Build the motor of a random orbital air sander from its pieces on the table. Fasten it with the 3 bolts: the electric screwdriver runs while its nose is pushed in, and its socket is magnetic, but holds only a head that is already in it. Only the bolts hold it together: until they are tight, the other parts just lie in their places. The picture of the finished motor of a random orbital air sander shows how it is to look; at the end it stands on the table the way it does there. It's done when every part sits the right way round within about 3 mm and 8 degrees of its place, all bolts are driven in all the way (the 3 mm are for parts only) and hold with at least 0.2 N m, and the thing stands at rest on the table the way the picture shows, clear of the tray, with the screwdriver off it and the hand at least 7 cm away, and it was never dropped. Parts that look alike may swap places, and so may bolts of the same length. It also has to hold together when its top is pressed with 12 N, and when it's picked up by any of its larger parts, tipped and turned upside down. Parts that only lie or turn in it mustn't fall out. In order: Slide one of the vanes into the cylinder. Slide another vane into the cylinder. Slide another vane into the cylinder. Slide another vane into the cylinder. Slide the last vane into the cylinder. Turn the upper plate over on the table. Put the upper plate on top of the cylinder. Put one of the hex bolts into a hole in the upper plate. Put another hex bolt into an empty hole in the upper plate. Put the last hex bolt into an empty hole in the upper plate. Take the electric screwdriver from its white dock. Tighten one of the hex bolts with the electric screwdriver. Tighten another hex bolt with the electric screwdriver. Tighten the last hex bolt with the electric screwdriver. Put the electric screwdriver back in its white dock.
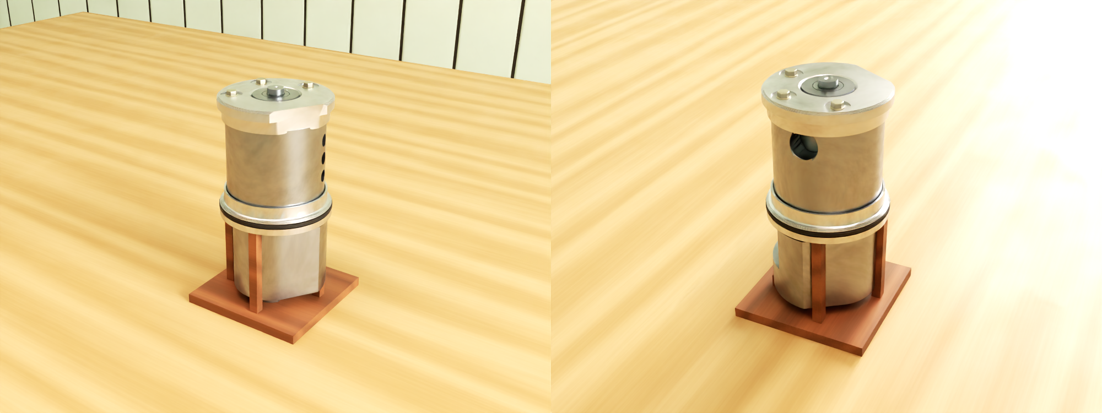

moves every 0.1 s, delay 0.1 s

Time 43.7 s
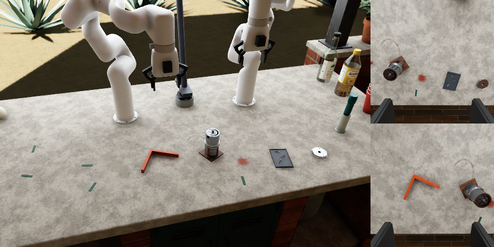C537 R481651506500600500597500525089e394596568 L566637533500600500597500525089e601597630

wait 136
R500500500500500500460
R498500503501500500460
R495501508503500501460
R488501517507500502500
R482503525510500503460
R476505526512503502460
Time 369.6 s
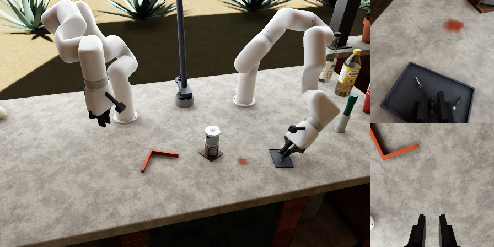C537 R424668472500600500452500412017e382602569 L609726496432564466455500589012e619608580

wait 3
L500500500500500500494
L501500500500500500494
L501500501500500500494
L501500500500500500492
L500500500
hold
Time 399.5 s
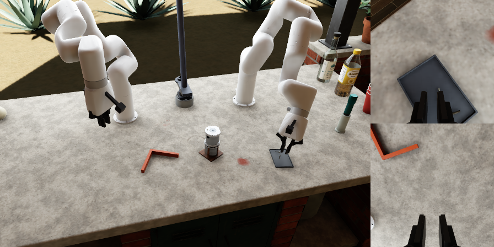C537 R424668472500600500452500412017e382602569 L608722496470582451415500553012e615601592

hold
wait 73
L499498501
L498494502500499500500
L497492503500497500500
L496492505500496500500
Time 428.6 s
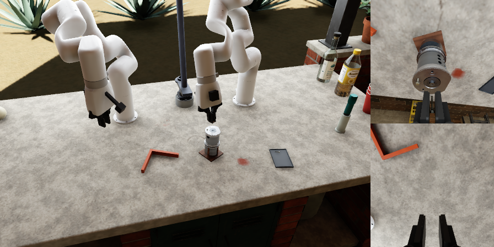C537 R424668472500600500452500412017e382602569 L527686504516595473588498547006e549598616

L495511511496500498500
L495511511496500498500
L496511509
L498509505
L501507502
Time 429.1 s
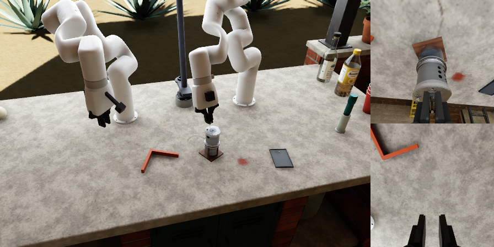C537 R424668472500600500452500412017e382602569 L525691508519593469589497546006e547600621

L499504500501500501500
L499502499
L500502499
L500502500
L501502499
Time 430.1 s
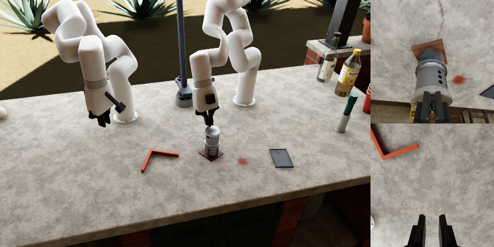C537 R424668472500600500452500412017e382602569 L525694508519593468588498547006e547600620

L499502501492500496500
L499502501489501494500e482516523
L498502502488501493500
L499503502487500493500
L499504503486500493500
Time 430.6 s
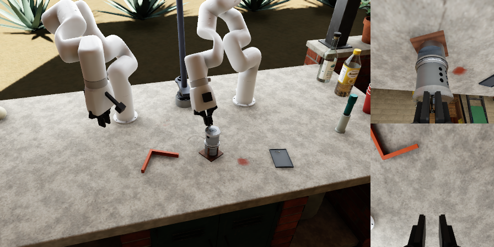C537 R424668472500600500452500412017e382602569 L524694508526585454589498546006e540605628

L499504503486501493500
L498504503487501493500
L499504503491500495500
L499503502496500498500
hold
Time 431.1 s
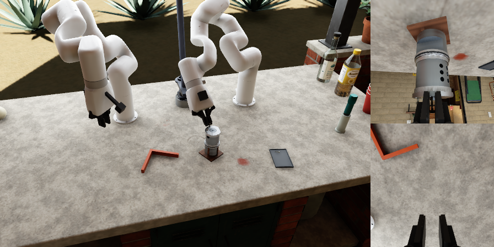C537 R424668472500600500452500412017e382602569 L524695509535569437588498547006e532619640

hold
hold
L500502501501500500515
L500502501501500500506
hold
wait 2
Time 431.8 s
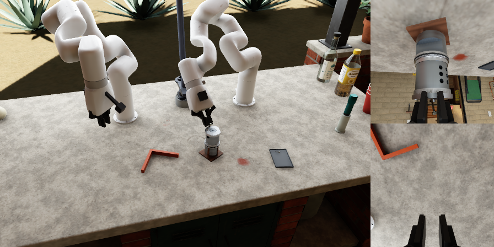C537 R424668472500600500452500412017e382602569 L524696510535569437589498546012e532619641

L499499500
L499497500
L499494500501500500500
L500491499502500501500
L501488498506500503500
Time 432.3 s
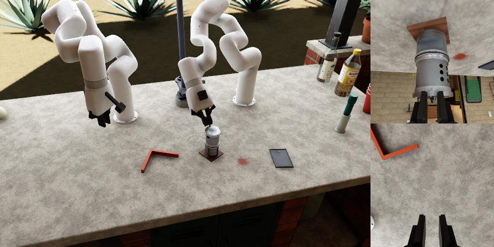C537 R424668472500600500452500412017e382602569 L523694510535570438589498546012e533618640

L502488498510500506500
L504487495514499509500e520471476
L504488494518499511500
L503489493519500511500
L504490494517500510500
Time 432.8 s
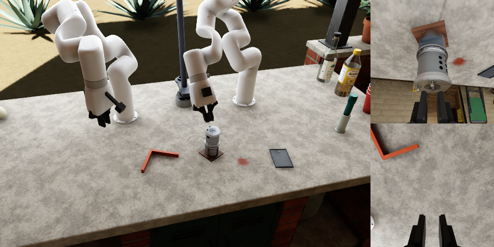C537 R424668472500600500452500412017e382602569 L524689508525584453589499546012e541606631

L503492495514500508500
L502495496510500505500
L501497497505499503500
L500499500502500501500
hold
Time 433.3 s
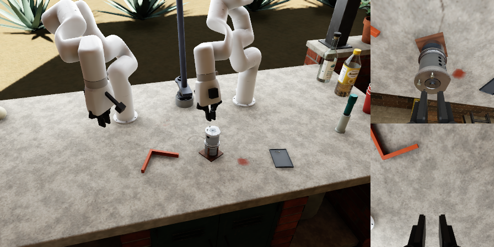C537 R424668472500600500452500412017e382602569 L526685505514595472589501546012e551598618

hold
hold
hold
hold
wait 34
L503501501502499501500
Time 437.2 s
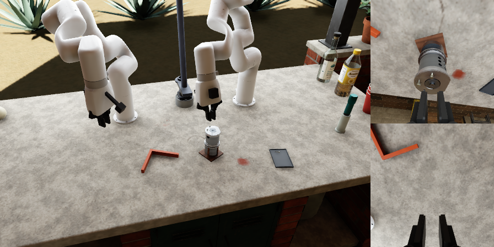C537 R424668472500600500452500412017e382602569 L526685505514595472589501546012e551597618

L508503502505498503500
L519505504509496505500e511494490
L529507508513495507500
L537511510517493510500
L543516512520492513500e528491473
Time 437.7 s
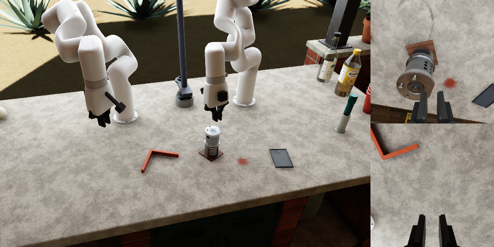C537 R424668472500600500452500412017e382602569 L535687508507599487586501552012e556595615

L544518512521491514500
L545517511521491514500
L547516506519490514500
L548516502517489514500
L548516495515487514500
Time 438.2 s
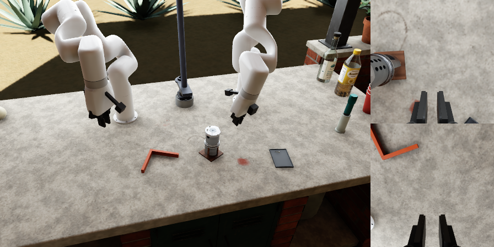C537 R424668472500600500452500412017e382602569 L561697513478595523574501567012e580592595

L550518489514485513500
L551520485512484513500
L550520483511484513500
L552521482510483514500
L553522482509483514500
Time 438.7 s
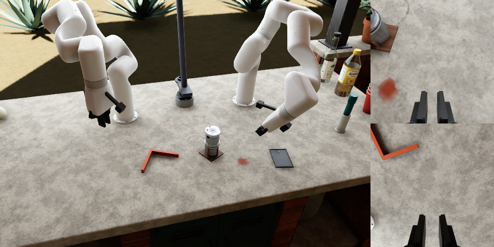C537 R424668472500600500452500412017e382602569 L584705506452582531555501584012e605601581

L550524486507484514500
L543522489506486512500
L533523493504489510500
L520519493502493507500
L511516495
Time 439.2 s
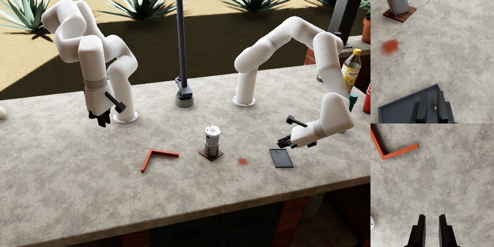C537 R424668472500600500452500412017e382602569 L607718500428565524532500595012e628621573

L505512498
L500505499
hold
hold
hold
hold
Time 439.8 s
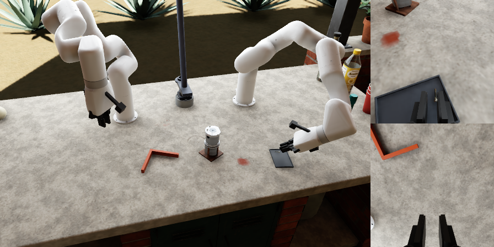C537 R424668472500600500452500412017e382602569 L608721500427564523531500595012e630624572

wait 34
L499502501
L497503502500501500500
L496504504500502500500
L496504504500502500500
L496504503500502500500
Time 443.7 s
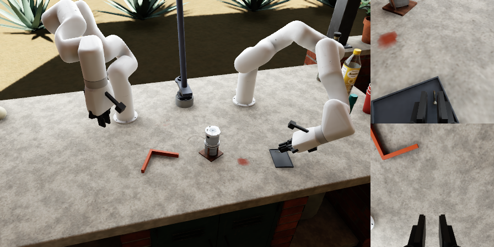C537 R424668472500600500452500412017e382602569 L607723501428564525533500595012e630623572

L496504502500502500500
L496504502500502500500
L496504502
L497504502500501500500
L498504501
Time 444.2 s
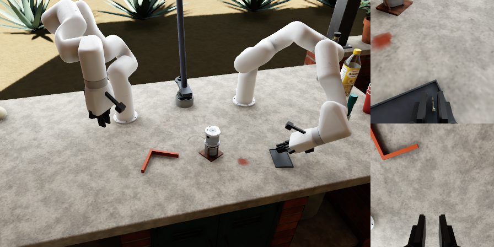C537 R424668472500600500452500412017e382602569 L605725502428564527535500594012e630624571

L499504501
L500503500
L500502500
L500501500
L500501500
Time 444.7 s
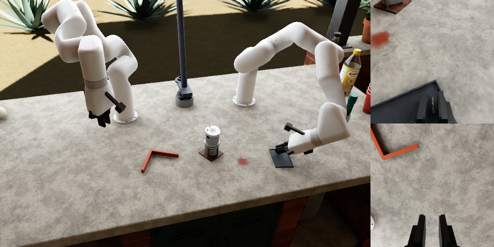C537 R424668472500600500452500412017e382602569 L604726502428564527536500593012e630625570

L501501500
L501501500
L501502500
L500500500
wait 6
L500500500500500500494
L500500500500500500494
L500500500500500500494
hold
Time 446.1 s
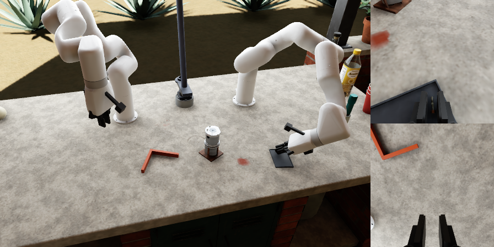C537 R424668472500600500452500412017e382602569 L605726502428564527536500593012e630625570

L500500500500500500493
hold
hold
hold
L500499500
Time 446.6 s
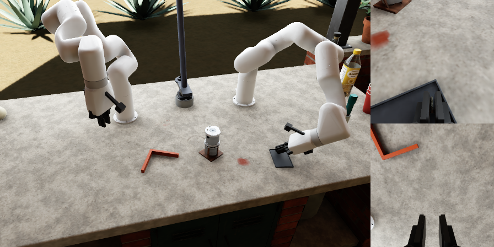C537 R424668472500600500452500412017e382602569 L605726502428564527536500593006e630625570

L500497499
L500494499
L500491499
L500491499
hold
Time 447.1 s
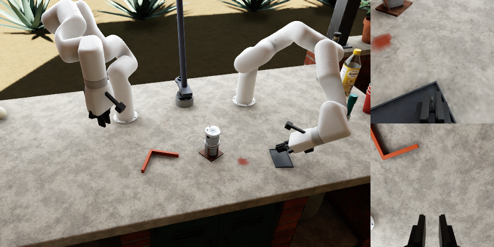C537 R424668472500600500452500412017e382602569 L605724502428564527536500593006e629624571

L500498500
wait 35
L499498499
L497493498500499499500
L492486496499497498500
L485479495498493495500
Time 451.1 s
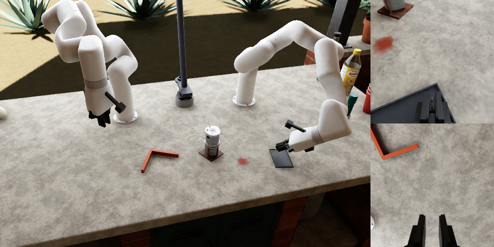C537 R424668472500600500452500412017e382602569 L604722502428564527535500594006e629622571

L476474494498489492500
L467471491497485489500
L462472489498482487500
L459473486499480485500
L458473485499479485500
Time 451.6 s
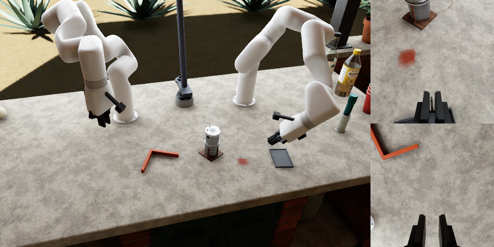C537 R424668472500600500452500412017e382602569 L591709497435576510514499599006e614605580

L457472486500479485500
L458471486501479484500
L457471485503480484500
L459473486504480486500
L460472486505480486500
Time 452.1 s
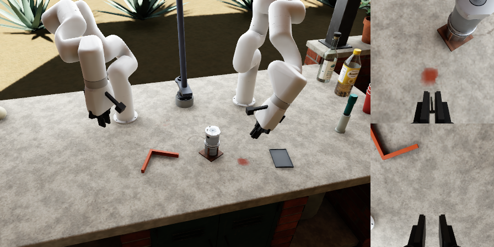C537 R424668472500600500452500412017e382602569 L569694490459591492477498597006e588594590

L462474488506479487500
L466480491506478488500
L471486495506478490500
L476491501507477491500
L482495505507477492500
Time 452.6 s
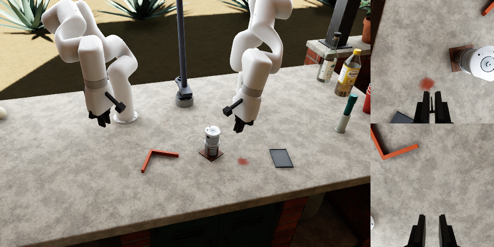C537 R424668472500600500452500412017e382602569 L549682484485598491439497579006e583594589

L484499506508476493500
L483499506508476494500
L484500507508476495500
L484499507508477496500
L484499508509477496500
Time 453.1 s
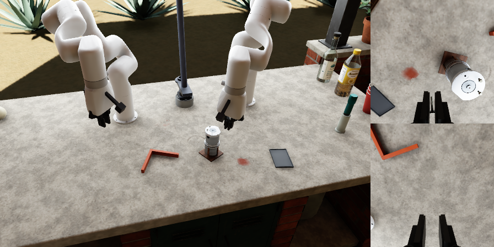C537 R424668472500600500452500412017e382602569 L541681487496600501413497550006e583595583

L485499509510476497500
L484499509510477498500
L485499509510477498500
L486499509510477499500
L486499509509477500500
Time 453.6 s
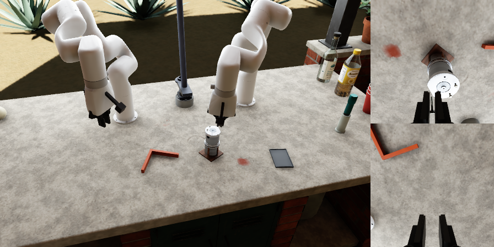C537 R424668472500600500452500412017e382602569 L534681491498599516401496510006e583599574

L489503508508479501500
L490506508507483502500
L492509506505488502500
L495509503503493501500
L498509501
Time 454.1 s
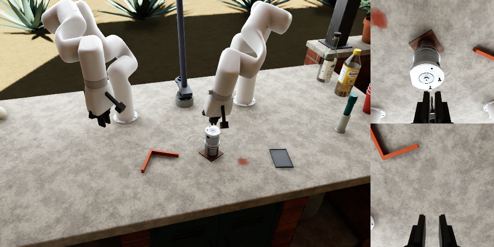C537 R424668472500600500452500412017e382602569 L528683495489596527403496476006e582601571

L499506500500499500500
hold
L500501500
hold
hold
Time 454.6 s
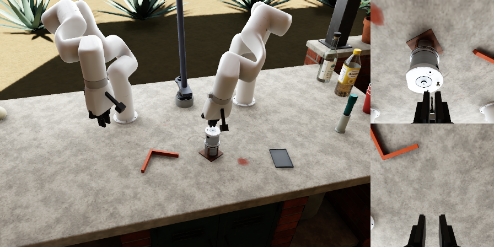C537 R424668472500600500452500412017e382602569 L527685496488595528404496473006e582601570

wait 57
L500502499499499500500
L501506496494499498500
L503510493489499497500
L502510492487500496500
L503510492488500497500
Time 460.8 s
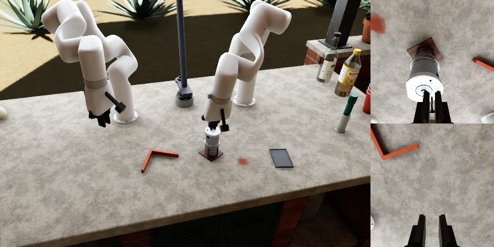C537 R424668472500600500452500412017e382602569 L528688494490598519404496472006e582600573

L502509494491500498500
L501507497
L500505499
L499504501
L500504501
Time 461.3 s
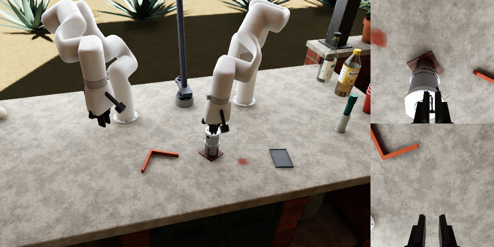C537 R424668472500600500452500412017e382602569 L528692492493599509404496473006e581598576

L500502501
L500502501
L500501501
hold
L500500501
L500501501501500500500e504501497
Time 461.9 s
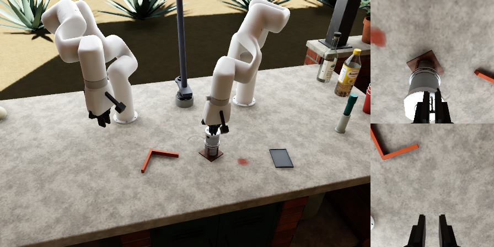C537 R424668472500600500452500412017e382602569 L528693492493599509404496473006e581598576

L500501500503500501500
L500502498507500502500
L500501497511500503500
L500502497514501504500
L500503497514501504500
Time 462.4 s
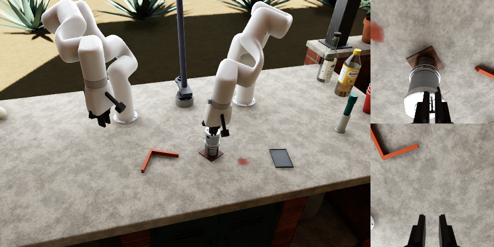C537 R424668472500600500452500412017e382602569 L528693492490598520404496472006e583601571

L500503496515501504500
L500504496516501504500
L501504496515500504500
L501504497512500503500
L501501498507500502500
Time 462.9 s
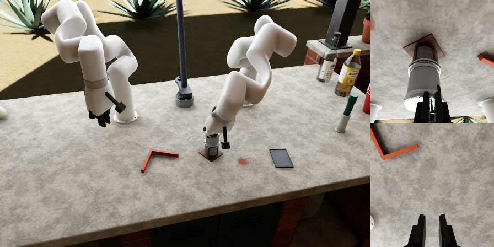C537 R424668472500600500452500412017e382602569 L528695490484588545404496473006e585613555

hold
hold
L500500500
hold
hold
